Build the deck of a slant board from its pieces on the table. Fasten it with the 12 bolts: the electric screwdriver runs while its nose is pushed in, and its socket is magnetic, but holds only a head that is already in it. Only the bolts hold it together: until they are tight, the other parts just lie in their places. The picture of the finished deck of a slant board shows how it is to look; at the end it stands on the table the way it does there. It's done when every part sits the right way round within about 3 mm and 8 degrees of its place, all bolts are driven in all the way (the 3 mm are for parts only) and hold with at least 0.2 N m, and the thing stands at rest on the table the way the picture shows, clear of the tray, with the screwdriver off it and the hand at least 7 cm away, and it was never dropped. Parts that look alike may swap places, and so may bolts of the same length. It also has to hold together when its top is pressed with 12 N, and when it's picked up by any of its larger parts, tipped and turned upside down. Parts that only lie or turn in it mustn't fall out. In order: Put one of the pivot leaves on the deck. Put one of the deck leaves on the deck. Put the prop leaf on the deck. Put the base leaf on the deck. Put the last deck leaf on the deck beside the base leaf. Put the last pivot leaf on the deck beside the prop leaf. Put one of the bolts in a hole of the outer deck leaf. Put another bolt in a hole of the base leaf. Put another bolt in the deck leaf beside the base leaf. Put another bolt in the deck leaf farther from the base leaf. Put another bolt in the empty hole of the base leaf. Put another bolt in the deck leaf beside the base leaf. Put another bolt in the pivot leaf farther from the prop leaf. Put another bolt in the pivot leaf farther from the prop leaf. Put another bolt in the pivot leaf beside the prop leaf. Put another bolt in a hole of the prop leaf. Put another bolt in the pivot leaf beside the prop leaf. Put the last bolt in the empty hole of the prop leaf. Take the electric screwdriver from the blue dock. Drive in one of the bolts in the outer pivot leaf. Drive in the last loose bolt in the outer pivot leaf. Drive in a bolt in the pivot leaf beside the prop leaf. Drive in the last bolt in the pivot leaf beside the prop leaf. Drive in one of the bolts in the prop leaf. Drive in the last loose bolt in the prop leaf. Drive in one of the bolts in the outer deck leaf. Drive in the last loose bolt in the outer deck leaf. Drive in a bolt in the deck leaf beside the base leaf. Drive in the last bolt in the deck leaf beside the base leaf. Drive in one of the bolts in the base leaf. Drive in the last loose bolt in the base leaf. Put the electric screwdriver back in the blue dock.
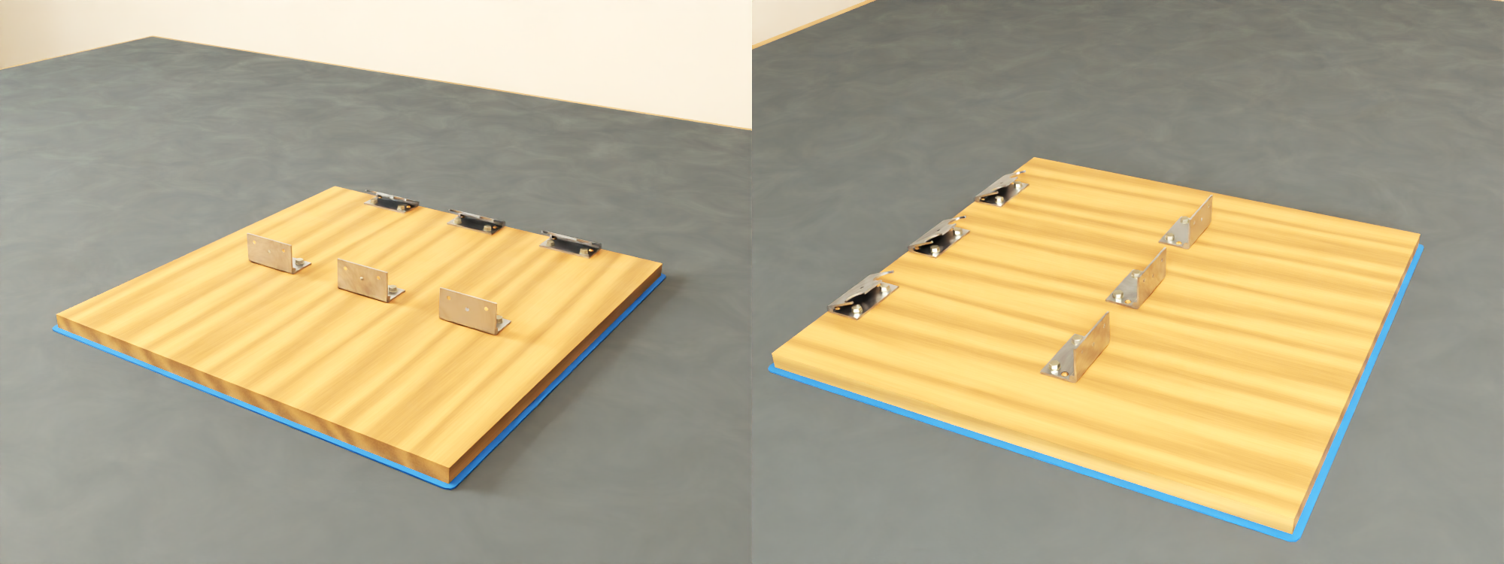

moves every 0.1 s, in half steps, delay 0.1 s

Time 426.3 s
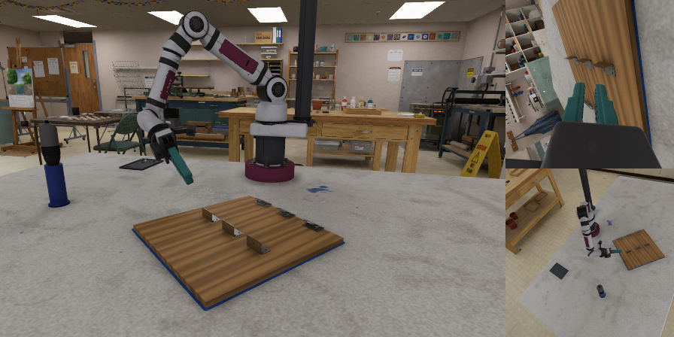C513 R460550426553550431490584553011

R415500562490478550500
R417500567492476549500
R416502571495474548500
R417502573498474547500
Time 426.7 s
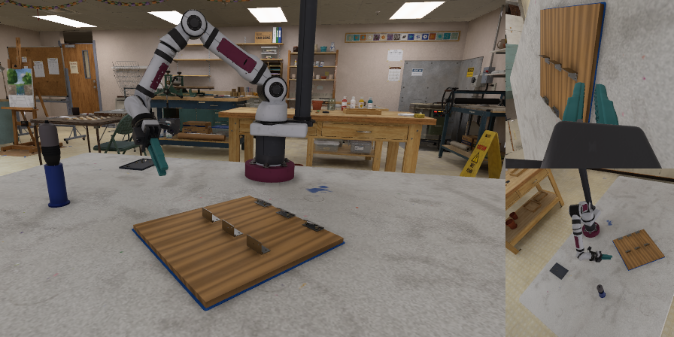C513 R441550440544562435451577541011

R422504577500472546500
R424508581504472543500
R426510582506472542500
R429510585507472540500
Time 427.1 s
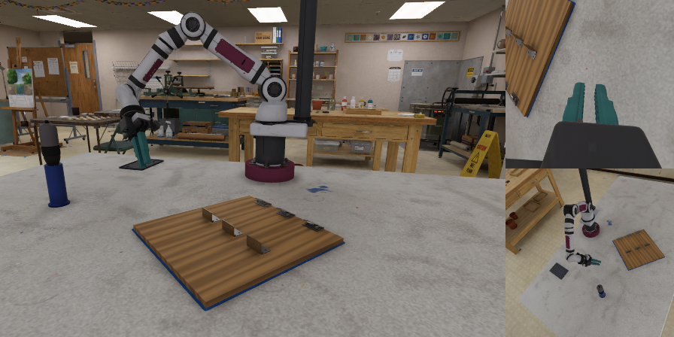C513 R424551458534575443422556528011

R435510587510472537500
R440510590512472533500
R443510593513472531500
R446512597514472528500
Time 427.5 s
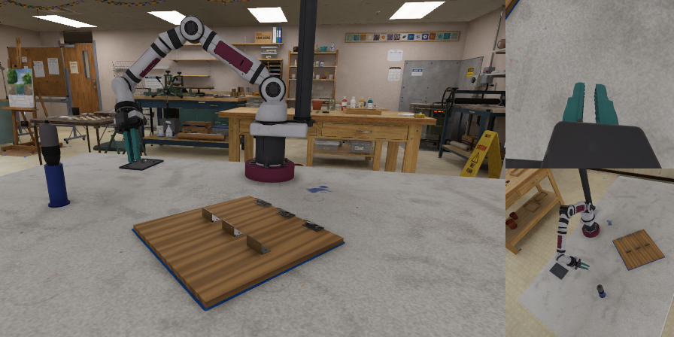C513 R411553477523586455406532513011

R452514599515472526500
R455514600518472525500
R459514602517474520500
R463514604519474517500
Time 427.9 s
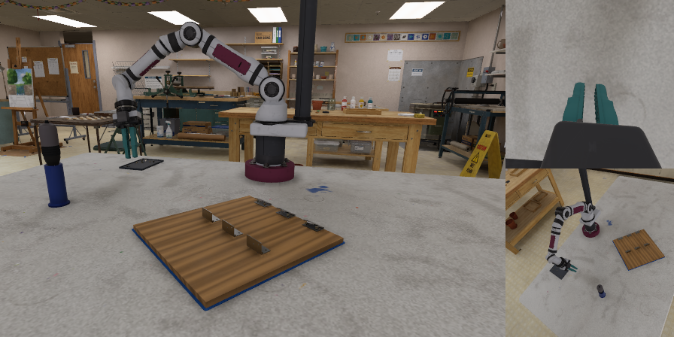C513 R401555499515594468401514494011

R468516606520474515500
R472516608518476514500
R476516607519476512500
R481516607520476509500
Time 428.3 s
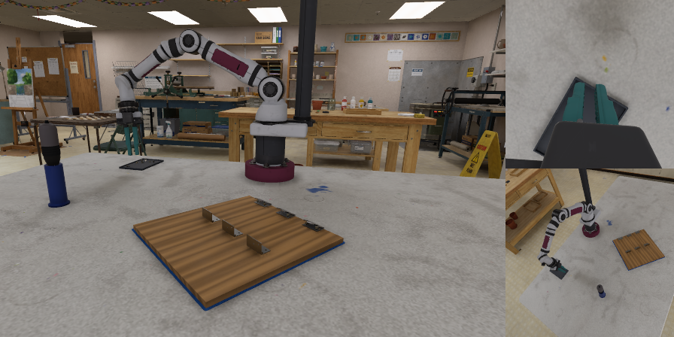C513 R395558520510598481402506479011

R487516603519478506500
R492516595517482505500
R496514581516484504500
R498514562513488501500
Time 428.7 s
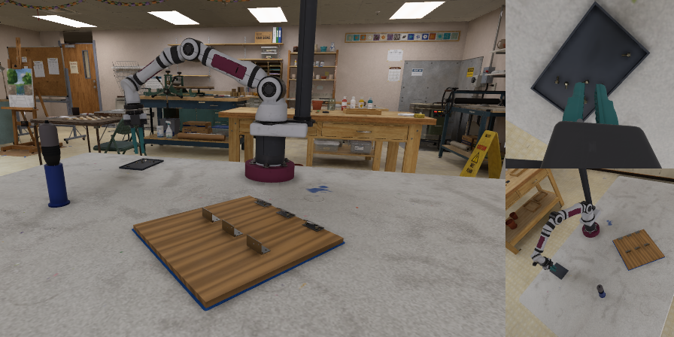C513 R392562544507600496407505463011

R499516543508492501500
R500518526506494501500
R499518513
R498518504
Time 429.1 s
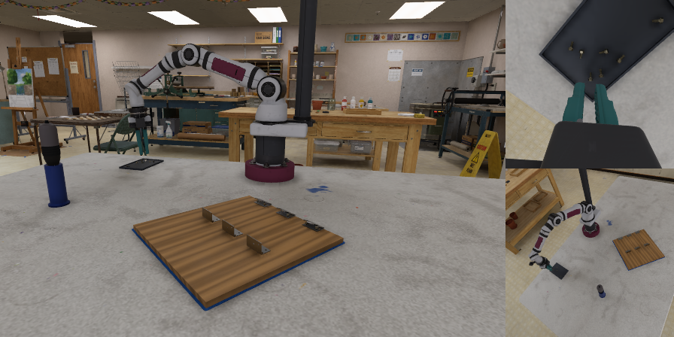C513 R392565553507600502409507458011

R500514500
R498508499
R500504500
hold
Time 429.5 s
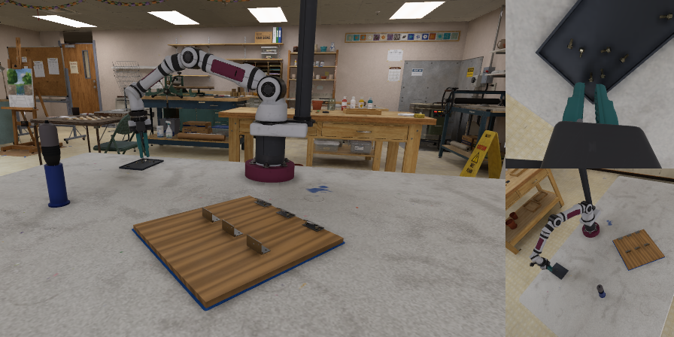C513 R392568553507600502409507458011

hold
hold
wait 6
R498504499
R498506499498500499500
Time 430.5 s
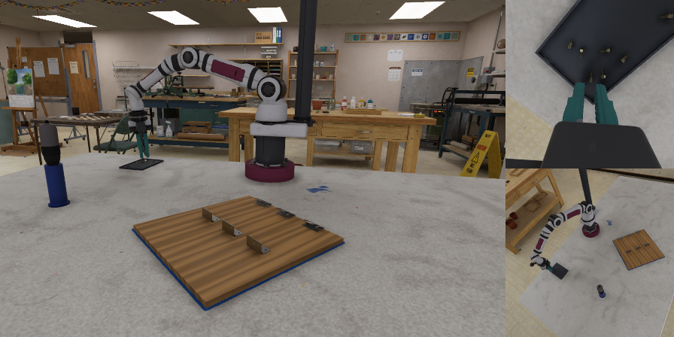C513 R392568553507600502409507458011

R500506500
R502506501
R500506500
R500504500
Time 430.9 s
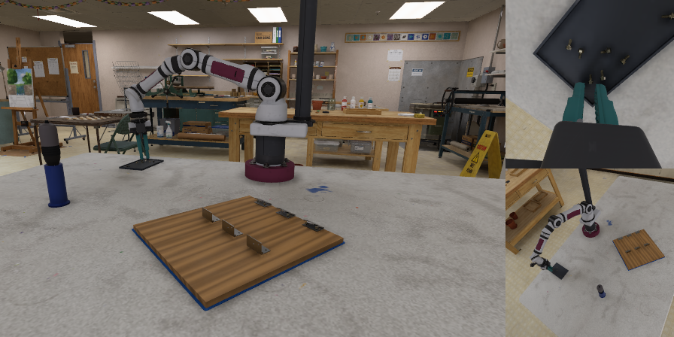C513 R392570553507600501409507458011

R500504500
R500506500
hold
hold
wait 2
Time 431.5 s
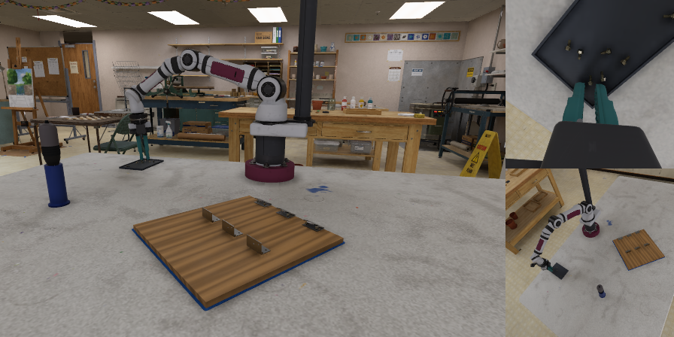C513 R392570553507600501409507458011

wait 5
R500502500500500500497
hold
hold
R498502499499500502497
hold
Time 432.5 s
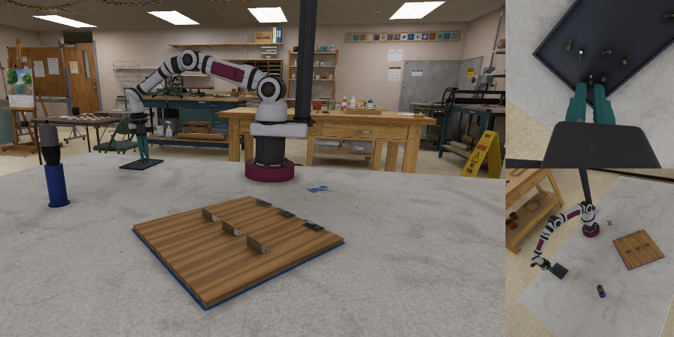C513 R392570553507600502409507458006

hold
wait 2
R498502499500500500508
hold
hold
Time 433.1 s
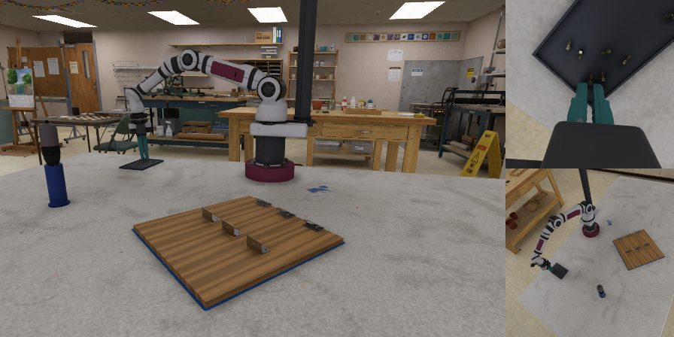C513 R392570553507600502409507459005

hold
hold
hold
hold
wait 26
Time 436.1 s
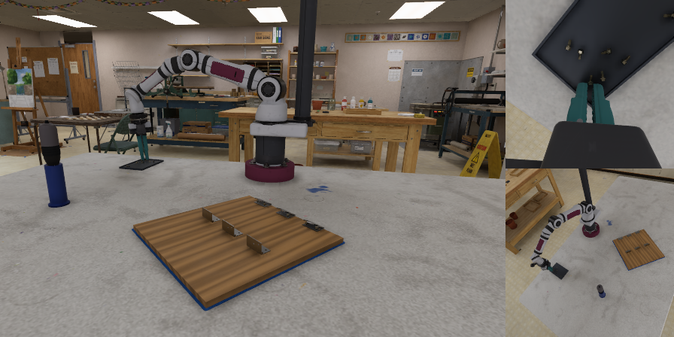C513 R392570553507600502409507459005

R498496499
R498490499
R500482496
R501476492498500499500
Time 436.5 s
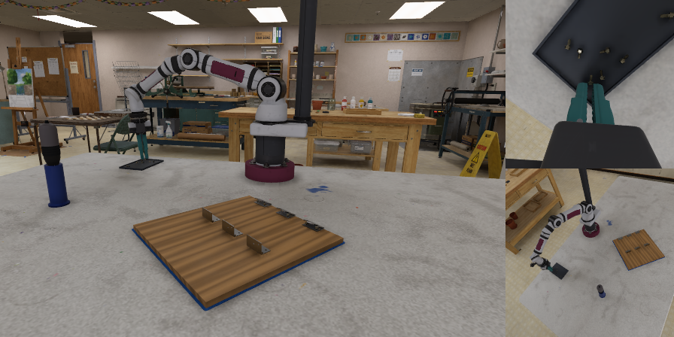C513 R392568553507600501409507458005

R503478482496504498500
R503484467494508498500
R506488446493510497500
R508486430488512497500
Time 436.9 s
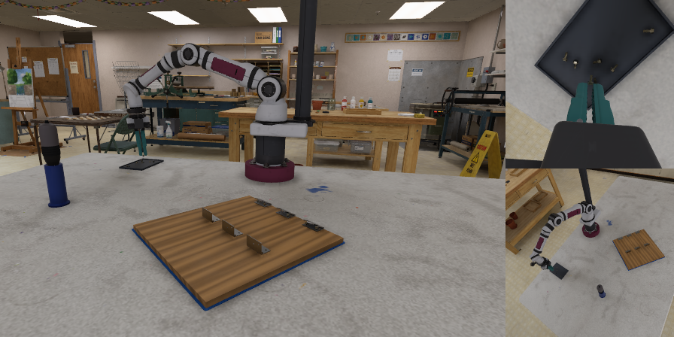C513 R392565547508600498408506462005

R513484414484516496500
R518482401483520493500
R523482395485524489500
R527484394484524487500
